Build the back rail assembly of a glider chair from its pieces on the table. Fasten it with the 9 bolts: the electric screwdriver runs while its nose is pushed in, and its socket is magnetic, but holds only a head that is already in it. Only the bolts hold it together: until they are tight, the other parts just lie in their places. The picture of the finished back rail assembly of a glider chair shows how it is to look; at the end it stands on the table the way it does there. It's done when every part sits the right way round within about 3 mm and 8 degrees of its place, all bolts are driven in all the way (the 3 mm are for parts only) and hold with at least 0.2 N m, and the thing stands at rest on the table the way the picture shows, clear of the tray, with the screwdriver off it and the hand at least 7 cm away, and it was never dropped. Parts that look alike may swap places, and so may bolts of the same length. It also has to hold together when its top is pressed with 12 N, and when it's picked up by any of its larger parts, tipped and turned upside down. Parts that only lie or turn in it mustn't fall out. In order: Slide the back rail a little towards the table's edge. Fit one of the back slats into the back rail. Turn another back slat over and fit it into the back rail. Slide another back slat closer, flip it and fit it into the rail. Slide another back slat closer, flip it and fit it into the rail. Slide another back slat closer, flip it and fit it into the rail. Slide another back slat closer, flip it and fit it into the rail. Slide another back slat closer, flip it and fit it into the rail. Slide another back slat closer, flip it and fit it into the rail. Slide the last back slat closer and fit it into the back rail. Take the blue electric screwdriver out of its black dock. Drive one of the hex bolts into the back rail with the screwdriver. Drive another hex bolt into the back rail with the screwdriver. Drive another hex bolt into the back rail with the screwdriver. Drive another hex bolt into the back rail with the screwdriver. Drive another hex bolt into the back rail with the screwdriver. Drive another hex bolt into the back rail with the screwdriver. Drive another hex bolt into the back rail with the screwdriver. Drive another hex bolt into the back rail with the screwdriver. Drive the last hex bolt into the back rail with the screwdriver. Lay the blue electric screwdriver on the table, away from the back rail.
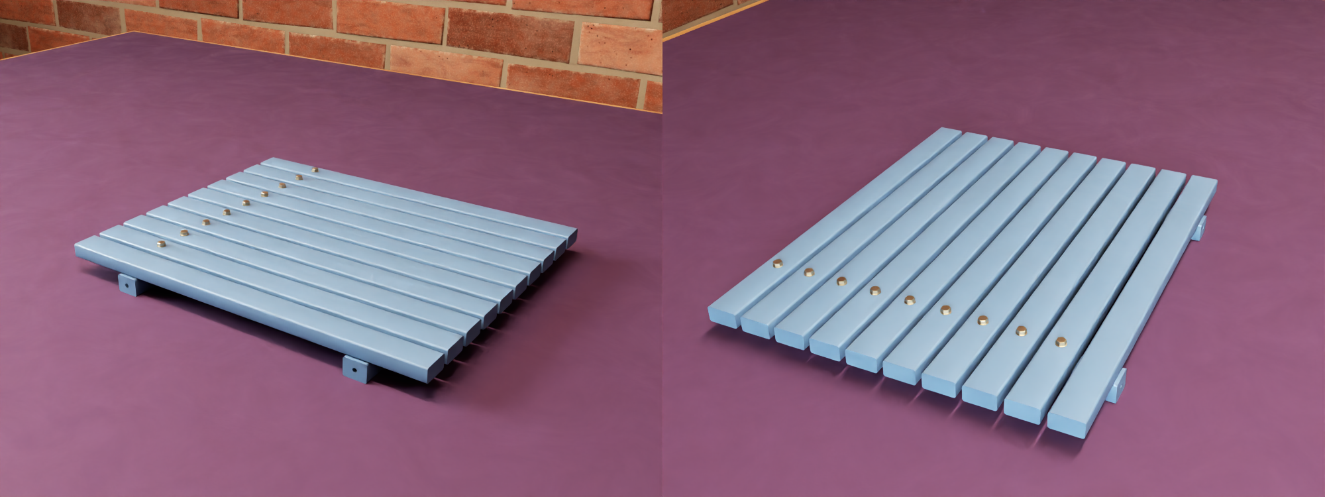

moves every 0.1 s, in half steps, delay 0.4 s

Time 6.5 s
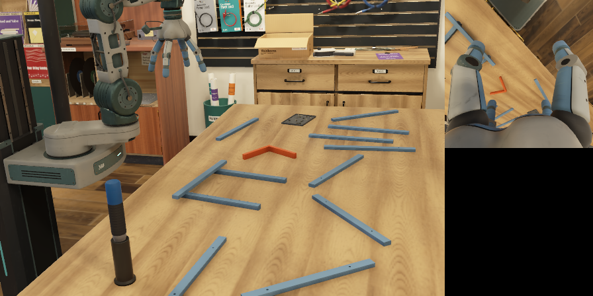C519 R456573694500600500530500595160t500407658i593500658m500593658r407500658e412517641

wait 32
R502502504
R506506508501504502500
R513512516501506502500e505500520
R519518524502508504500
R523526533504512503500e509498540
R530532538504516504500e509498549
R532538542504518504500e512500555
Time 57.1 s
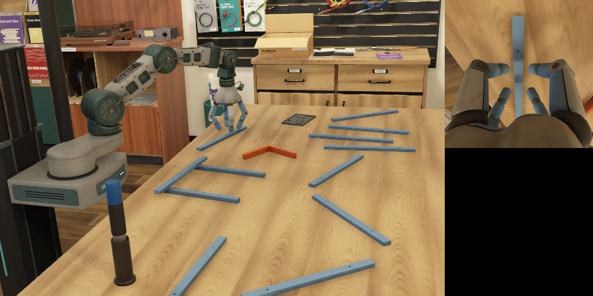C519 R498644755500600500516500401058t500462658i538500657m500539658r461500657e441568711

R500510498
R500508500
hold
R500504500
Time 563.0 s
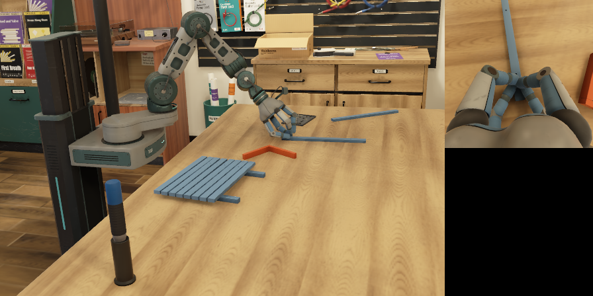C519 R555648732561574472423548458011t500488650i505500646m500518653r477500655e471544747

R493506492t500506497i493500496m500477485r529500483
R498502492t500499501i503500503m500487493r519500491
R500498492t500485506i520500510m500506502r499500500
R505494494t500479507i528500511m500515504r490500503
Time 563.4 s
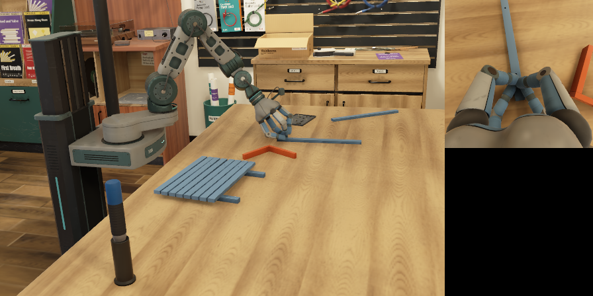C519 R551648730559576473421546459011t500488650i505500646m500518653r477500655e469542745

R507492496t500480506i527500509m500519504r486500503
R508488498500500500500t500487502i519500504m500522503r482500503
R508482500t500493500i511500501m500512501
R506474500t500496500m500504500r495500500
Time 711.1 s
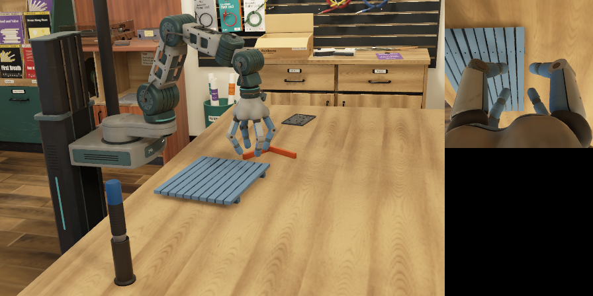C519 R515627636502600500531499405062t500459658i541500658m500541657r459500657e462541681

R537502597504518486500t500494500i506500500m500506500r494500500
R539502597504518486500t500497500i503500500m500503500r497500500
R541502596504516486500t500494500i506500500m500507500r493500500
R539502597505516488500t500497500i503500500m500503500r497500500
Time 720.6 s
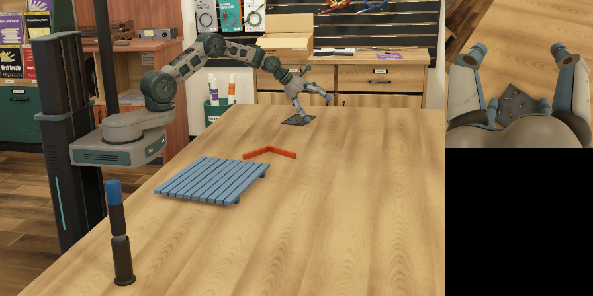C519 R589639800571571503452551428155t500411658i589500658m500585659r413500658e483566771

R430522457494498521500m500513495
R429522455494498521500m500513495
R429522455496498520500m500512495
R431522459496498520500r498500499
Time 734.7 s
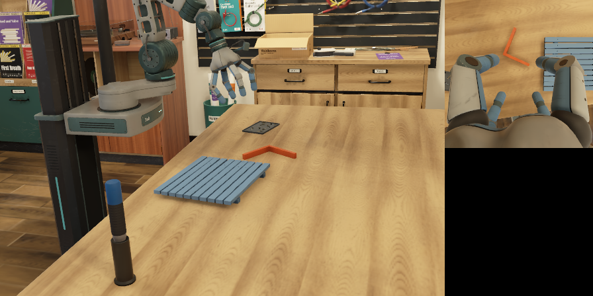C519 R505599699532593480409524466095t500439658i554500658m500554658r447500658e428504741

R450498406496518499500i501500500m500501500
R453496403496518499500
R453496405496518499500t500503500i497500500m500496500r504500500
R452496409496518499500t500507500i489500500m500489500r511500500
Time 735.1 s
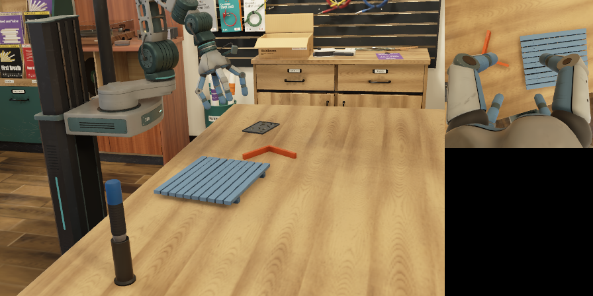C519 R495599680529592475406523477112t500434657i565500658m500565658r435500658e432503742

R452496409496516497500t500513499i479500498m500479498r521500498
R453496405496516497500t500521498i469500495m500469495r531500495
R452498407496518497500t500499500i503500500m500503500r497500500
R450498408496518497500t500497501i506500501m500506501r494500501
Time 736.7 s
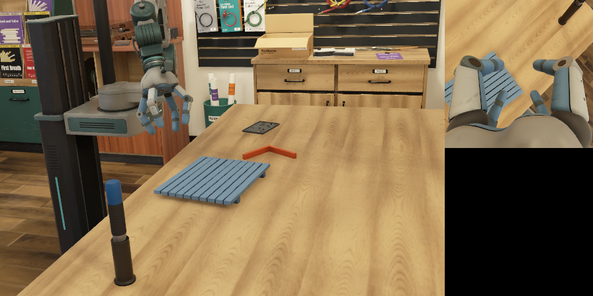C519 R455596600517587454407530522077t500451656i547500656m500547657r453500657e440506694

R454496407493516495500t500499500i504500501m500504501r496500501
R459496405493514495500t500501500i499500500m500499500r501500500
R465494404491512495500t500501500
R471492401491512495500t500501500
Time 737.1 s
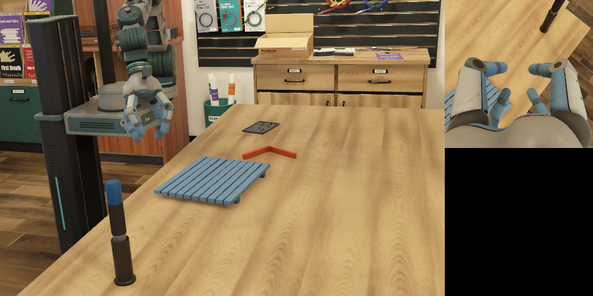C519 R445595581515585449411534532068t500455657i542500656m500542656r458500656e437510679

R480490400491510495500t500502499i496500499m500496499r504500499
R488488397491506495500t500505499i491500498m500491498r509500498
R496488398488504496500t500501500i499500500m500499500r500500501
R504488398488504496500t500499501i502500501m500502501r498500501
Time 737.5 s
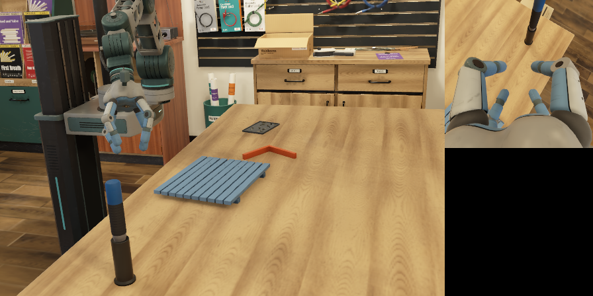C519 R436595560512582444416539539071t500455657i545500657m500545657r455500657e432515664

R511488405488502496500
R514488415488500498500
R512488429490500499500
R512488443492500499500
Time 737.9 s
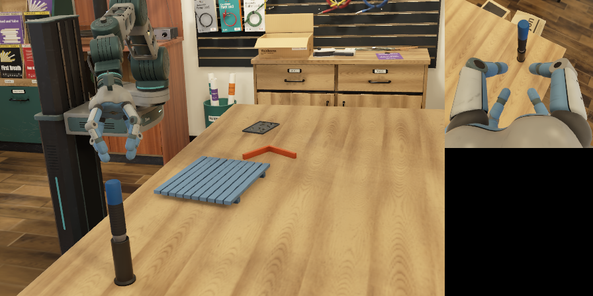C519 R432592539511578439420544541062t500458657i539500656m500539656r461500656e429523648

R510492455494500499500
R511494467494500499500
R507496477
R504496482
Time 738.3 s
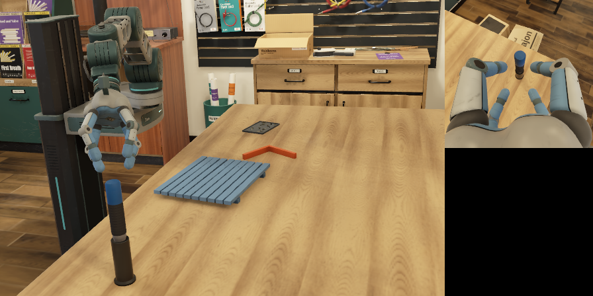C519 R434590521512574434421547539068t500456658i543500658m500543658r457500658e426531635

R502496486498500500500
R503500492
R503500496498500500500
hold
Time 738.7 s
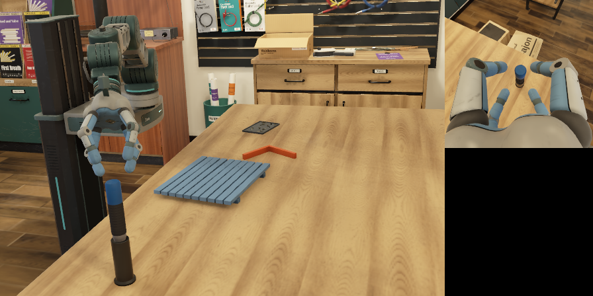C519 R436589513512572432421549538068t500456658i543500658m500543658r457500658e426536629

hold
hold
hold
hold
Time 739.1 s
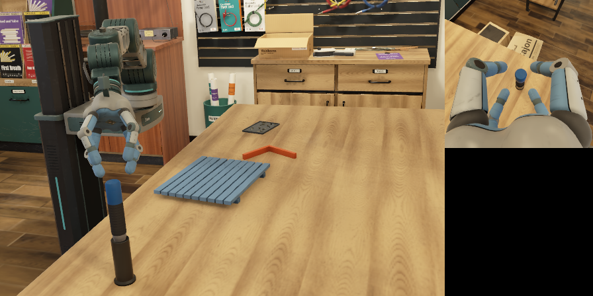C519 R437588511512571431422549537068t500456658i543500658m500543658r457500658e426538628

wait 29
R499506492
R499514482
R498526473
R500538472
R501550480
R501558490
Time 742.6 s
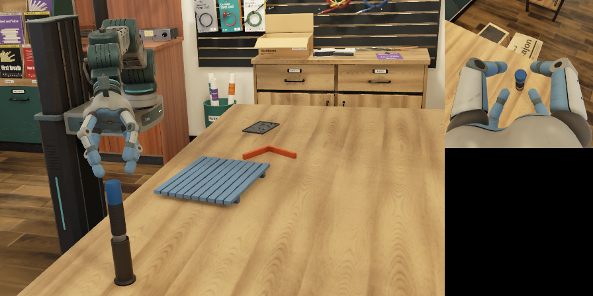C519 R437589510512571431422550537068t500456658i543500658m500543658r457500658e425538627

R500560498
R500558502e506528499
R498550502
R500544502
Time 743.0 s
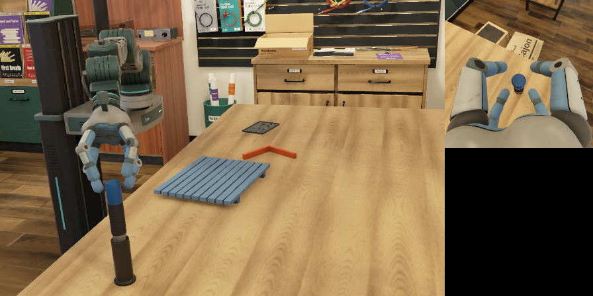C519 R436596505512572431422549538068t500456658i543500658m500543658r457500658e424545622

R500536500
R500528500
R502524500
R502522500
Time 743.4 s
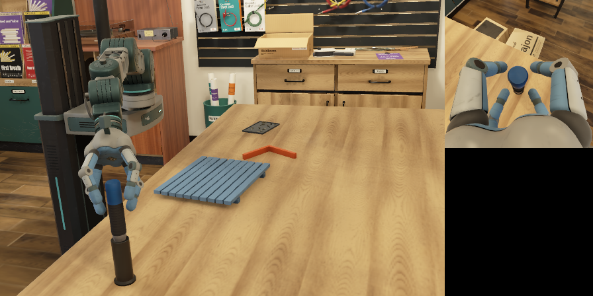C519 R436608505512571431422550537068t500456658i543500658m500543658r457500658e425550621

R500518500
R498512500
R500508500
R500506500
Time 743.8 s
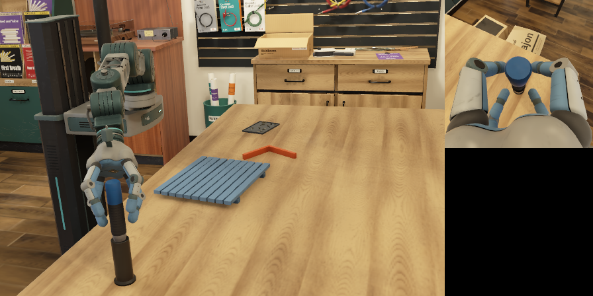C519 R436615505512571431422550537068t500456658i543500658m500543658r457500658e425553620

hold
hold
hold
hold
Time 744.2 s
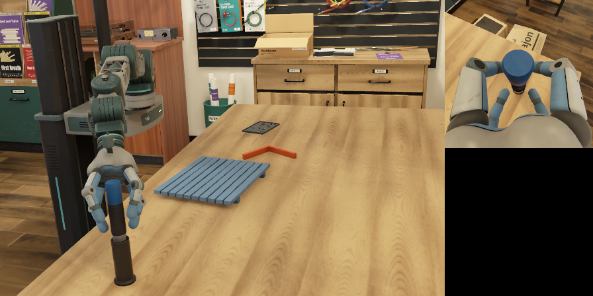C519 R437618505512571431422550537068t500456658i543500658m500543658r457500658e425555620

hold
Rt500505500i495500500m500495500r505500500
hold
Rt500505500i495500500m500495500r506500500
Rt500505500i495500500m500495500r506500500
Rt500505500i495500500m500495500r505500500
Rt500505500i495500500m500495500r505500500
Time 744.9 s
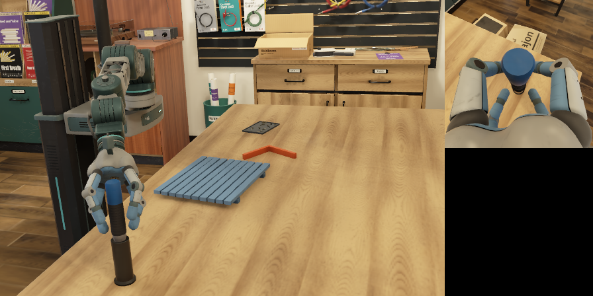C519 R436618505512571431422550537067t500457658i543500658m500543658r457500658e425555620

Rt500505500i495500500m500495500r505500500
Rt500505500i495500500m500495500r505500500
Rt500505500i495500500m500495500r505500500
Rt500505500i495500500m500495500r505500500
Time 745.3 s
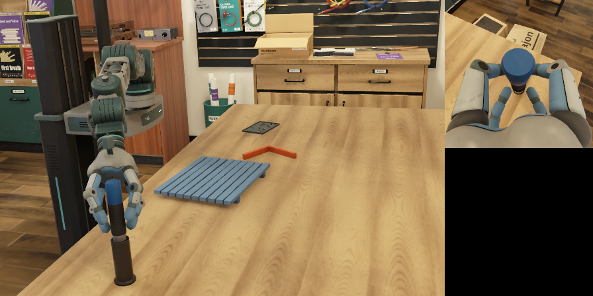C519 R436618505512571431422550537054t500464658i537500658m500536658r464500658e425555620

Rt500505500i495500500m500495500r505500500
Rt500505500i495500500m500495500r506500500
Rt500501500i498500500m500499500r500500499
Rt500506497i490500496m500490496r510500496
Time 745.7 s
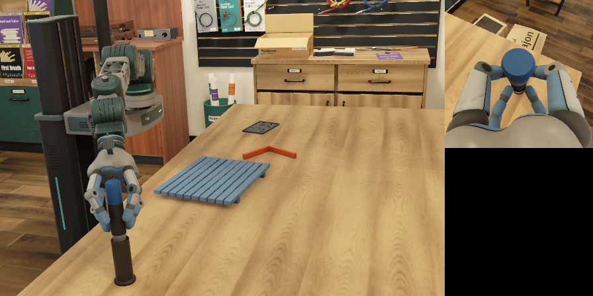C519 R436618505512571431422550537042t500470658i531500658m500531658r470500658e425555620

R500500500t500512494i481500491m500481491r520500491
Rt500517492i475500487m500475487r526500487
hold
Rt500514493i478500489
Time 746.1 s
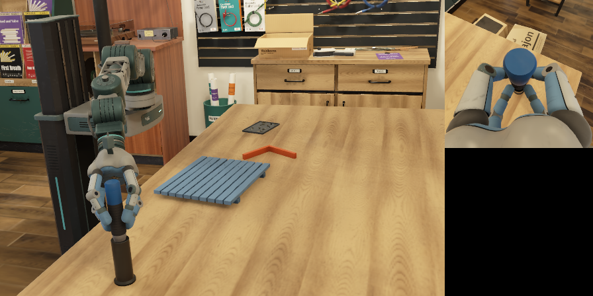C519 R437618505512571431422550537036t500473658i528500658m500528658r472500658e425555620

hold
hold
Rt500514494
R500492498
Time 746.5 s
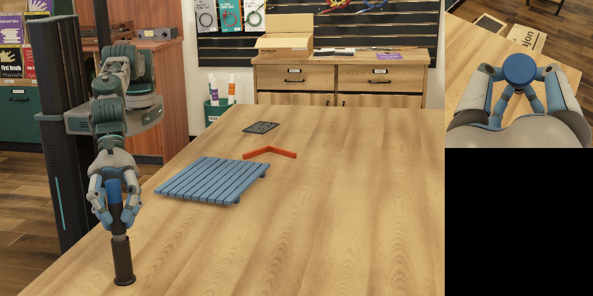C519 R437619505512571431422549538032t500475656i525500657m500526657r474500657e425555620

R500482500
R500470500
R502464502
R502460500
R500454500
R500444500
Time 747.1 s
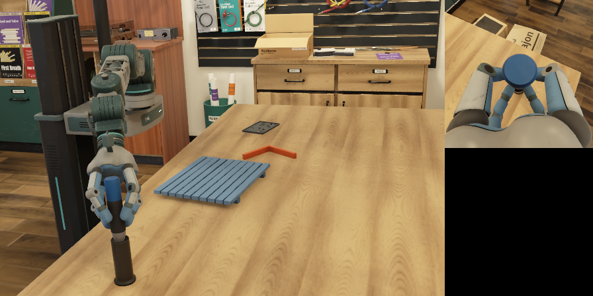C519 R436616505512571431422549538032t500475656i525500657m500526657r474500657e425554620

R500432500m499476488
R500430500m499476488
R500434500m499476488
R500444500m499476488
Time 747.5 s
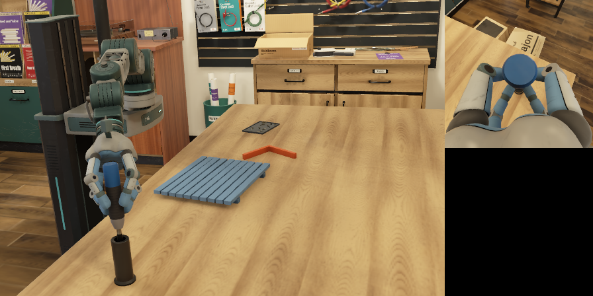C519 R437608505512571431422549538032t500475656i525500657m500526657r474500657e425550621

R500458500m499476488
R499472508m499476488
R501486518m499476488
R501492535502500500500m499476488
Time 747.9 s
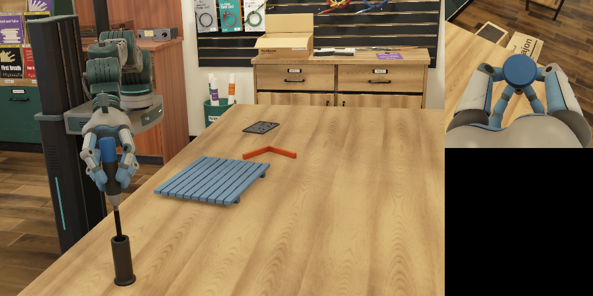C519 R437594505512571431422549538031t500475656i525500656m500526657r474500657e424545622

R501496549504498501500m499476488
R499496564504498501500m499476488
R499500577506498501500i479501490m499476488
R502506587506498501500i479501490m499476488e519458567
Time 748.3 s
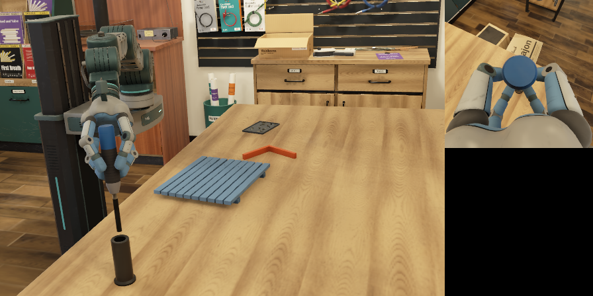C519 R437590507512571431422550538031t500475656i525500656m500526657r474500657e424542624

R501518593506498501500i479501490m499476488
R501528595504496503500i479501490m499476488
R501532595504496503500i479501490m499476488
R501538593504496501500i479501490m499476488
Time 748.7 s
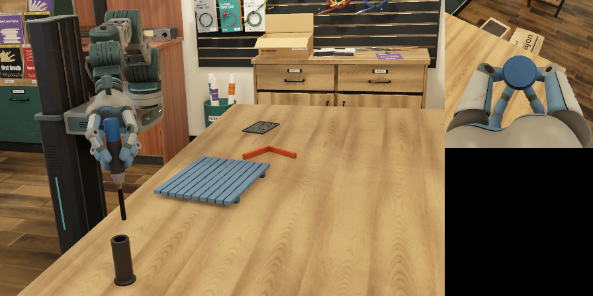C519 R437590521513573433421548538031t500475656i525500656m500526657r474500657e427532634

R503538593504496501500t500513495i479501490m499476488
R501538593504496501500i479501490m499476488
R501536593i479501490m499476488
R500534585504498501500t500513494i479501490m498476488r524501487
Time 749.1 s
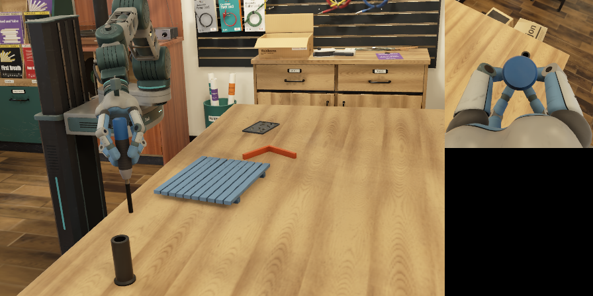C519 R437596541514575435420547537031t500475656i525500656m500526657r474500657e430524649

R502532575504496501500i479501490m498476488r524501487
R502530561i479501490m498476488r524501487
R502530545i479501490m498476488r524501488
R502530531i479501490m498476488r524501488
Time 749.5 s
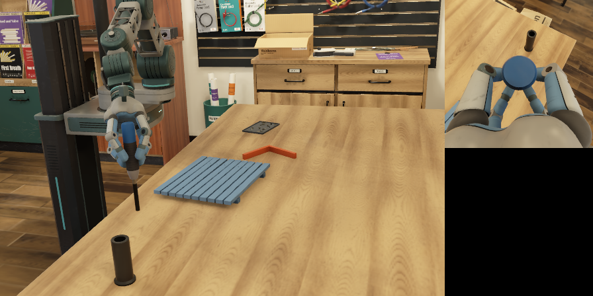C519 R437604560515575436419546535031t500475657i525500656m500525657r474500657e432519662

R499532520502498500500i479501490m498476488r524501488
R498530512i479501490m498476488r524501488
R499526506502500500500i479501490m498476488r524501488
R502520502i479501490m498476488r524501488
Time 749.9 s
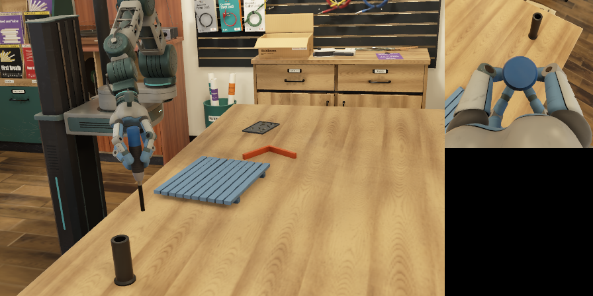C519 R438611572516576437418546534031t500476656i525500656m500525657r475500657e432516669

R502516502i479501490m498476488r524501488
R500510502i479501490m498476488r524501488
R498506502i479501490m498476488r524501488
R498504500t500506498i489501496m499487495r513501495
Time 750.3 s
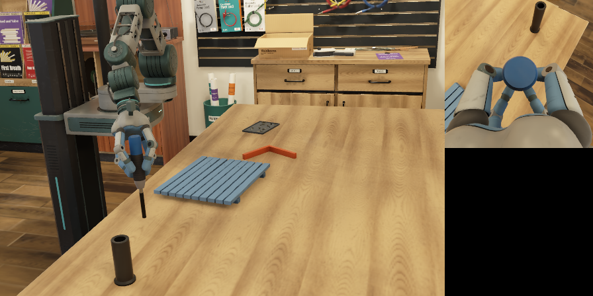C519 R438617574516577438418545534031t500476656i525500656m500525657r475500657e431518667

R500502500t500501500i501500500m500501500r501500500
Rt500498500i502500500m500502500r498500500
Rt500497500i503500500m500503500r497500500
Rr498500499
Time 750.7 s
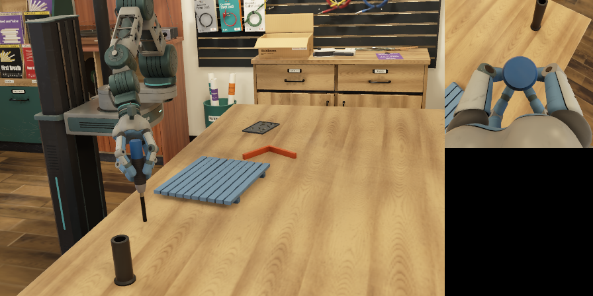C519 R438619574516577438418545535031t500476656i525500656m500526657r475500657e431519666

hold
hold
hold
R500500500502500500500i499500500
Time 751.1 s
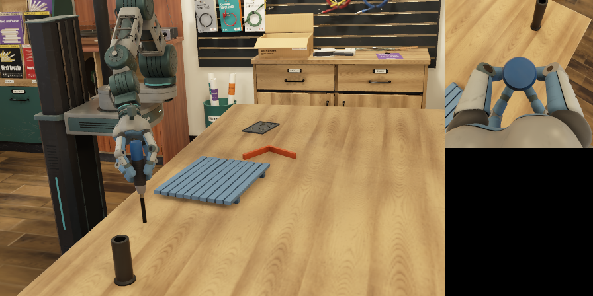C519 R438620574516577438418545534037t500473657i528500657m500529658r472500658e431519666

R500500500508500503500
R500498498514500504500t500501500m500499500
R501498496520500505500
R501498496523500505500i498500500m500497499r502500500
R501500496525500508500t500499501i501500501m500499500r500500501
R501500496527500508500t500501500i498500500m500497499r502500500
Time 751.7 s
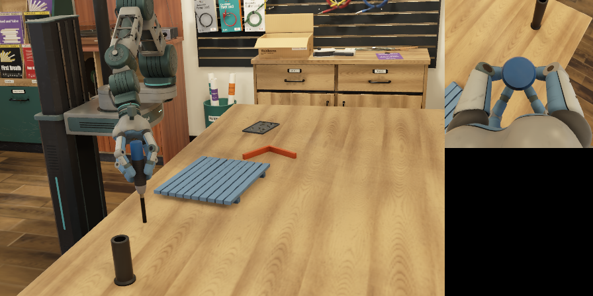C519 R438620574516578440417544536038t500472657i528500657m500529657r471500657e432519665

R503500496529500508500t500505499i493500498m500493498r506500498
R501500494529500508500t500501500i501500500m500500501r501500500
R500500500498500500500i502500501m500502501
Rt500498501i503500501r498500501
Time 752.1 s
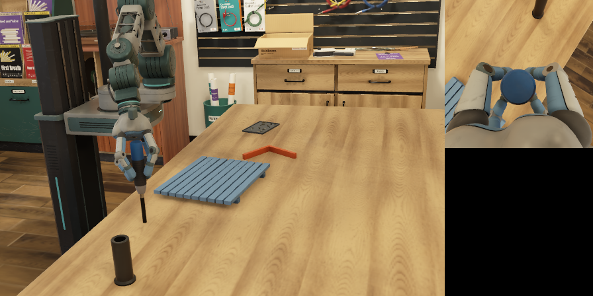C519 R438620574512587453416534542036t500472657i527500657m500527657r472500657e433519662

hold
Rt500499500
hold
hold
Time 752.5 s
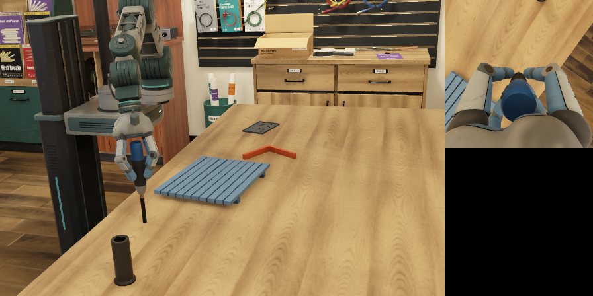C519 R438620573509593465415525546033t500473657i527500657m500526657r474500657e434521657

hold
hold
hold
hold
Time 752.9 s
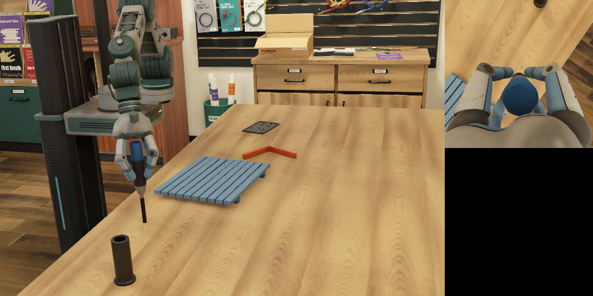C519 R438620574510592462415528545036t500472658i528500658m500527658r473500657e434520659

hold
hold
hold
hold
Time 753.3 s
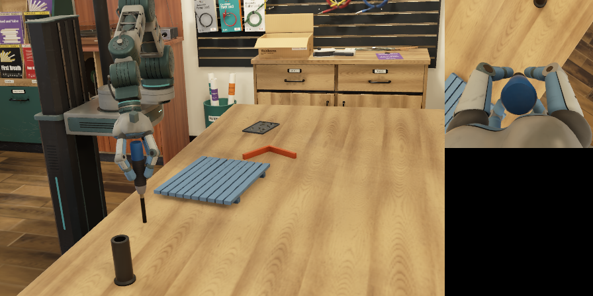C519 R438620574510592462415528545036t500472657i528500658m500527658r473500657e434520659

hold
hold
hold
hold
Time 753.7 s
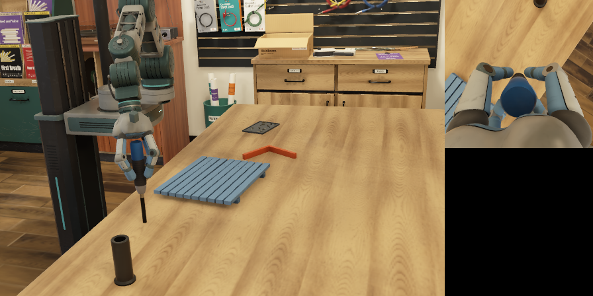C519 R438620574510592462415528545036t500472657i528500658m500527658r473500657e434520659

hold
hold
hold
hold
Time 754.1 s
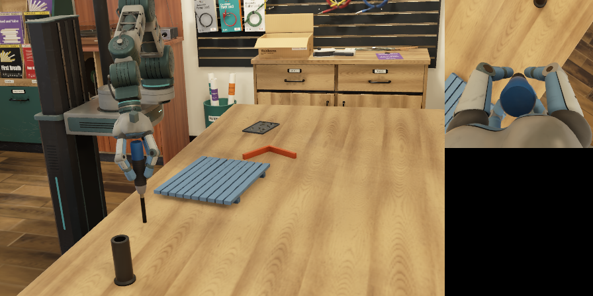C519 R438620574510592462415528545036t500472658i528500658m500527658r473500657e434520659

hold
hold
hold
hold
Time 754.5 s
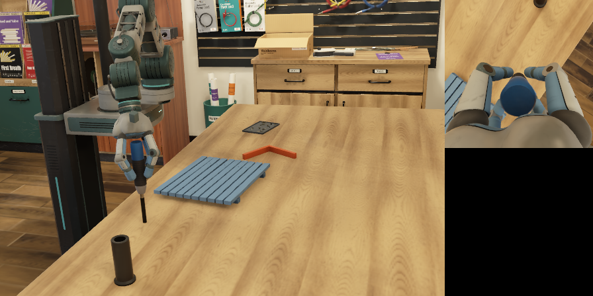C519 R438620574510592462415528545036t500472658i528500658m500527658r473500657e434520659

hold
hold
hold
hold
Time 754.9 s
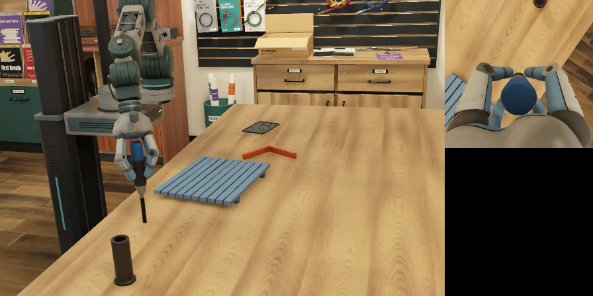C519 R438620574510592462415528545036t500472658i528500658m500527658r473500657e434520659

hold
hold
hold
hold
